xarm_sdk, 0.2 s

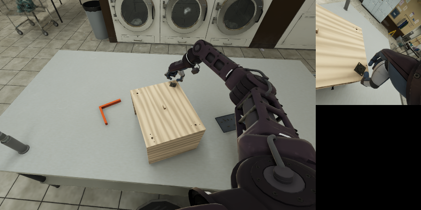R 579 -346 213, 0 0 -100, 69 72 0, 11, tips 15 23 90, 14 56 91, 6 37 61, -9 34 54, -17 32 49. Base. Head -26 51. Camera 119 -36 710, 56 -27 -78, -44 -90 0
arm.set_servo_cartesian([578.8, -346.2, 212.7, -179.9, 0.2, 136.1])
arm.set_gripper_position(117)
arm.move_thumb(14.8, 22.8, 90.0)
arm.move_index(14.3, 56.2, 91.2)
arm.move_middle(5.6, 36.6, 61.1)
arm.move_ring(-8.5, 33.6, 54.4)
arm.move_little(-17.3, 32.5, 48.8)
base.move(0.0, 0.0, 0.0)
head.move(-25.8, 51.4)

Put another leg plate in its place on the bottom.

arm.set_servo_cartesian([584.9, -350.8, 217.7, -179.9, 0.2, 136.0])
arm.set_gripper_position(121)
arm.move_thumb(14.8, 22.6, 90.0)
arm.move_index(13.7, 56.2, 91.2)
arm.move_middle(5.6, 36.7, 61.6)
arm.move_ring(-8.6, 33.4, 55.3)
arm.move_little(-17.3, 32.5, 49.2)
head.move(-25.7, 51.4)
